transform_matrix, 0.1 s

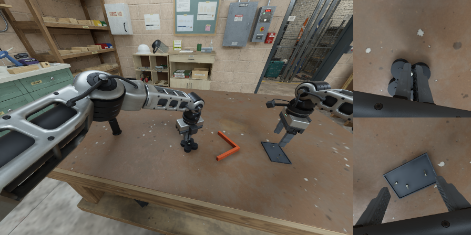R 526 -406 88, 0 0 -100, 94 -35 0, 77. L 544 -12 36, 13 7 -99, 46 -89 0, 6. Base. Camera 128 7 445, 82 6 -57, 8 -100 0
right matrix: 0.352 0.936 0.000 0.526 0.936 -0.352 0.001 -0.406 0.000 0.000 -1.000 0.088; gripper: 0.077
left matrix: 0.876 0.464 0.133 0.544 0.459 -0.886 0.068 -0.012 0.149 0.002 -0.989 0.036; gripper: 0.006
base: 0.000 0.000 0.000

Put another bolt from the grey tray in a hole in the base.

right matrix: 0.261 0.965 0.000 0.539 0.965 -0.261 0.001 -0.420 0.000 0.000 -1.000 0.068; gripper: 0.037
left matrix: 0.877 0.463 0.132 0.544 0.458 -0.886 0.067 -0.013 0.148 0.002 -0.989 0.035; gripper: 0.000
